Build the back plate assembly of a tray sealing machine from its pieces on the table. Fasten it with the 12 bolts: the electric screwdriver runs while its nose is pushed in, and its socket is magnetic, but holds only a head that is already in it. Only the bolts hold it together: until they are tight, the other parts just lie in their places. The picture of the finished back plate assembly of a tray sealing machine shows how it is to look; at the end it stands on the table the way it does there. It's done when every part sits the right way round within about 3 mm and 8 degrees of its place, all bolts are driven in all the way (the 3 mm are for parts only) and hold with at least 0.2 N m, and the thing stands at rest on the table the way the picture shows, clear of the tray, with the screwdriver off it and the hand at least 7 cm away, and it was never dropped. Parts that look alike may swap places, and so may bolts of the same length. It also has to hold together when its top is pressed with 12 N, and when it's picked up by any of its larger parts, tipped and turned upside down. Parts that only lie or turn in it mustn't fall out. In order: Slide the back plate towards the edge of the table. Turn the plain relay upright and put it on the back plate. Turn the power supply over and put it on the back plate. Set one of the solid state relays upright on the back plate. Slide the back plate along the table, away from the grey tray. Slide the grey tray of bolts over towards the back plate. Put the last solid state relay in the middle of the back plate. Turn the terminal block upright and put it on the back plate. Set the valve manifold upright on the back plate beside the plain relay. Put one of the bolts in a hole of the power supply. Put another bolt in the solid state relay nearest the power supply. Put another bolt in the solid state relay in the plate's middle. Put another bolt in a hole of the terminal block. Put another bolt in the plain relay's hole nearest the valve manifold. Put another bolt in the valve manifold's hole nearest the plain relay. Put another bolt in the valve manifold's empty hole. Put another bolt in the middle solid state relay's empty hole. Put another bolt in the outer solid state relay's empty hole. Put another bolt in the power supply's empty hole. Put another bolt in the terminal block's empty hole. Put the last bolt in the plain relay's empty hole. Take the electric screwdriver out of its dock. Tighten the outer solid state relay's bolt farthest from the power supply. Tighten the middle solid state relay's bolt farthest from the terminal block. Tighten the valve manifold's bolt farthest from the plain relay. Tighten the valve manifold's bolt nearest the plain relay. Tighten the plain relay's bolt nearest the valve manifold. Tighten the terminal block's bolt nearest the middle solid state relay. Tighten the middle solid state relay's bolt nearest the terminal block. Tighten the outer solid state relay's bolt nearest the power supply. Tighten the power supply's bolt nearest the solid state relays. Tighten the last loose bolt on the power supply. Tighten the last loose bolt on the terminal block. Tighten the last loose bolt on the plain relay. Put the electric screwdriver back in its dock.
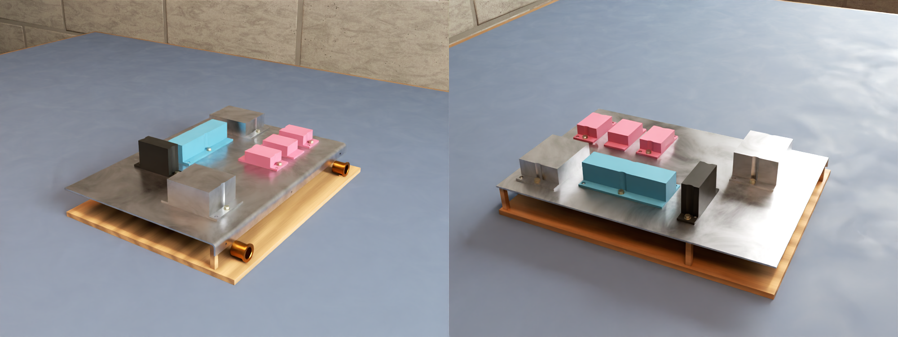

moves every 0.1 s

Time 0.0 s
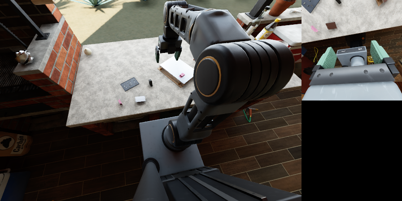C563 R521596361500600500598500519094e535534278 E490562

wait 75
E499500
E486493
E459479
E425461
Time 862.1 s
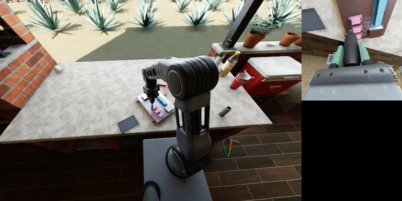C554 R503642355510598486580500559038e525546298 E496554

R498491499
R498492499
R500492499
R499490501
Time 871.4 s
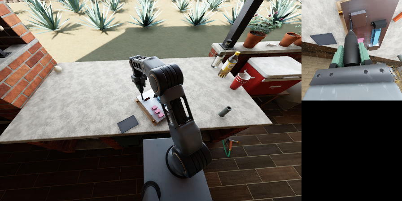C554 R482641380510598486580500559038e513563316 E496554

R499493499
R499492500
R500488500
R501483501
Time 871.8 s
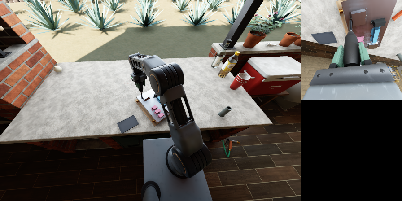C554 R481637379510598486580500559038e513562315 E496554

R504478503
R508476505
R515480510
R521486515
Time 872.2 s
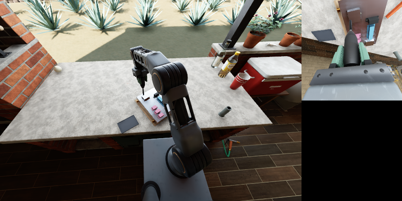C554 R486628383510598486580500559038e516561315 E496554

R524495517
R525503517
R521512513
R514517509
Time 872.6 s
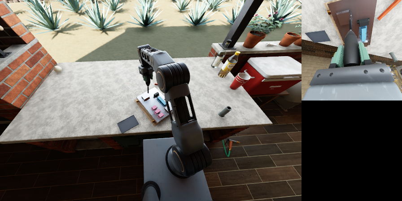C554 R495631389510598486580500559038e519563319 E496554

R507519504
R502517501
R500513500
R500508500
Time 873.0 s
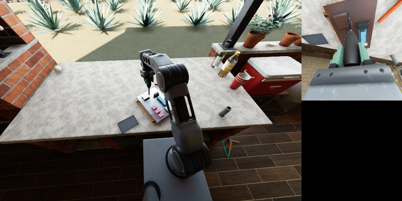C554 R497638390510598486580500559038e519565321 E496554

R500503500
R500500500
hold
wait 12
R498501499
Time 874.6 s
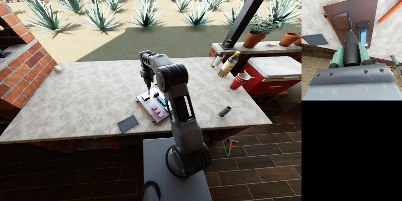C554 R497639390510598486580500559038e519566321 E496554

R496504499
R496505499
R498505499
R500505500
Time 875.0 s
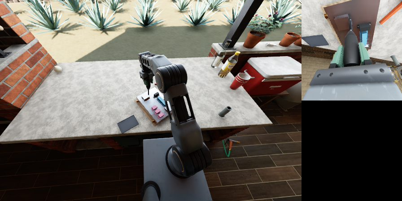C554 R495641390510598486580500559038e518567321 E496554

R500505500
R500505500
R500505499
R500504500
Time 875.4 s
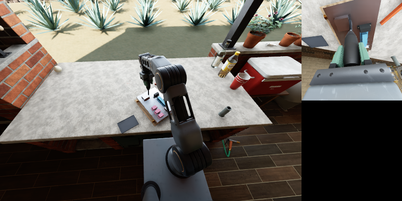C554 R495643390510598486580500559038e518567322 E496554

hold
R500504500
hold
R501504500
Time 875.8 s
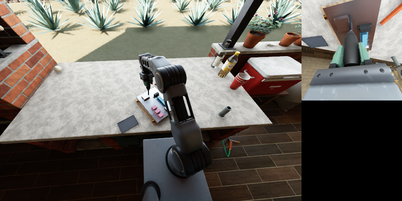C554 R495644390510598486580500559038e518567322 E496554

R501504500
R500504500
R500504500
hold
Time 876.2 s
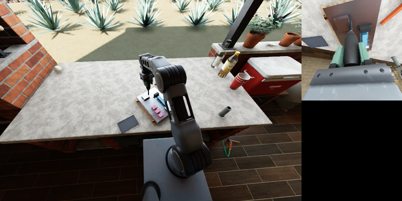C554 R495644390510598486580500559038e518568322 E496554

R500505500
hold
hold
hold
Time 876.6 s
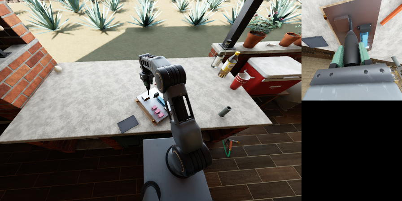C554 R495644390510598486580500559038e518568322 E496554

hold
R500505500
hold
hold
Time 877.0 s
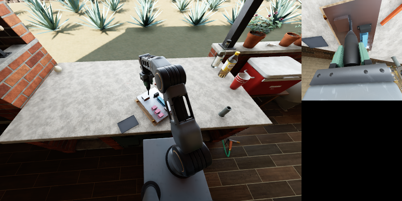C554 R495644390510598486580500559038e518568322 E496554

hold
hold
hold
hold
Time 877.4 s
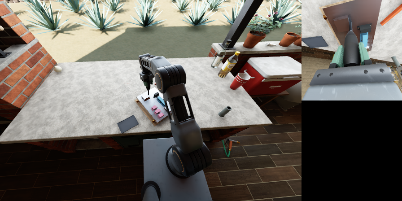C554 R495644390510598486580500559038e518568322 E496554

R500505500
hold
hold
hold
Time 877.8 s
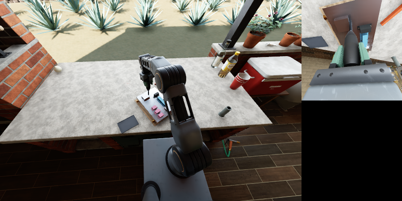C554 R495645390510598486580500559038e518568322 E496554

hold
hold
R501505500
hold
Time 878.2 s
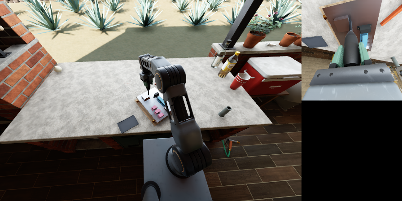C554 R495645390511598486580500560038e518568322 E496554

R500504500
hold
hold
R500505500
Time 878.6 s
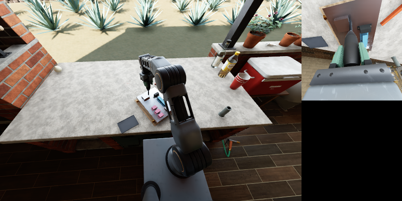C554 R495645390510598486580500559038e518568322 E496554

hold
hold
hold
hold
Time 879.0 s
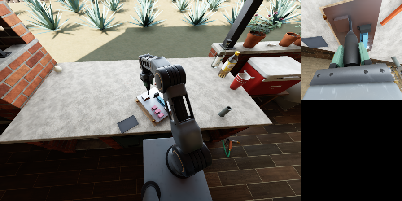C554 R495645390510598486580500559038e518568323 E496554

hold
hold
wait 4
R500504500
R500502500
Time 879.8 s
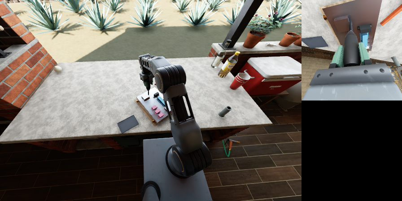C554 R495645390510598486580500559038e518568322 E496554

R500499500
R500496500
R501494500
R501491500
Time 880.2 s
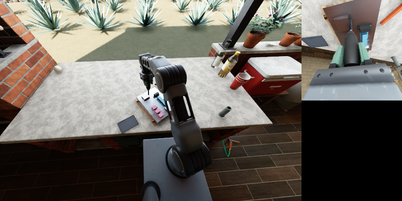C554 R495643390510598486580500559038e518567322 E496554

R502489501
R502491501
R503494500
R506495498
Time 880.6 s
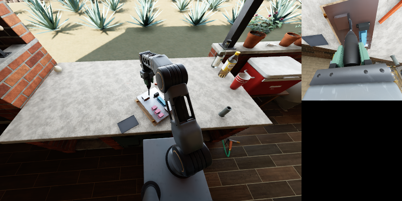C554 R496640390510598486580500559038e519566321 E496554

R511495496
R516496495
R519497493
R519498493
